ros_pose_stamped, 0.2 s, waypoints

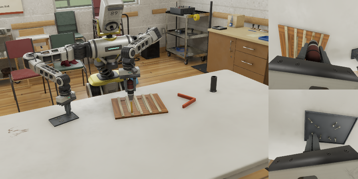R 315 -376 15, 0 0 -100, 55 -84 0, 1. L 496 -44 165, 1 0 -100, -26 -97 -1, 36. Base. Camera 1744 -518 734, -85 34 -39, 39 92 -5
right_pose: {position: {x: 0.3155, y: -0.3755, z: 0.0154}, orientation: {x: 0.959, y: 0.285, z: 0.001, w: 0.002}}
right_gripper: {position: 0.0010}
left_pose: {position: {x: 0.4962, y: -0.0444, z: 0.1654}, orientation: {x: -0.991, y: 0.131, z: -0.003, w: 0.002}}
left_gripper: {position: 0.0362}
base: {forward: 0.0000, left: 0.0000, turn_left: 0.000}

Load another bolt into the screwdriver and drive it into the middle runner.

right_pose: {position: {x: 0.3158, y: -0.3755, z: 0.0152}, orientation: {x: 0.959, y: 0.285, z: -0.001, w: 0.002}}
right_gripper: {position: 0.0000}
left_pose: {position: {x: 0.4962, y: -0.0443, z: 0.1612}, orientation: {x: -0.991, y: 0.131, z: -0.003, w: 0.003}}
left_gripper: {position: 0.0000}
base: {forward: -0.0001, left: 0.0000, turn_left: 0.000}
